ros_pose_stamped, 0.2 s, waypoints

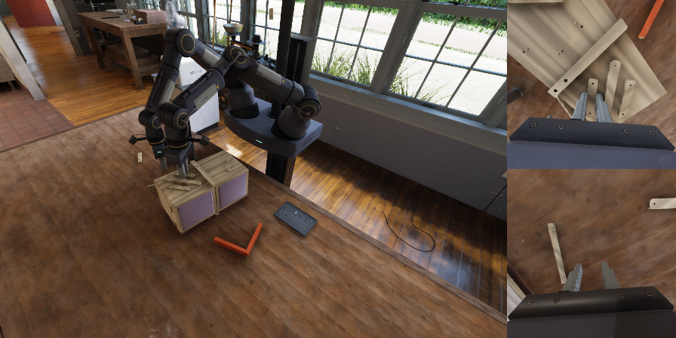R 547 -192 56, 0 0 -100, -42 -91 0, 36. L 588 44 176, 1 -1 -100, 84 54 0, 15. Base. Camera 900 605 725, -59 -47 -65, -65 76 5
right_pose: {position: {x: 0.5469, y: -0.1924, z: 0.0560}, orientation: {x: -0.976, y: 0.216, z: 0.000, w: 0.001}}
right_gripper: {position: 0.0357}
left_pose: {position: {x: 0.5876, y: 0.0444, z: 0.1757}, orientation: {x: 0.479, y: 0.878, z: -0.003, w: 0.006}}
left_gripper: {position: 0.0152}
base: {forward: 0.0000, left: 0.0000, turn_left: 0.000}

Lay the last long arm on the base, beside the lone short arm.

right_pose: {position: {x: 0.5467, y: -0.1923, z: 0.0563}, orientation: {x: -0.976, y: 0.216, z: 0.000, w: 0.001}}
left_pose: {position: {x: 0.5871, y: 0.0446, z: 0.1738}, orientation: {x: 0.479, y: 0.878, z: -0.005, w: 0.009}}
left_gripper: {position: 0.0302}
base: {forward: 0.0000, left: -0.0002, turn_left: 0.000}
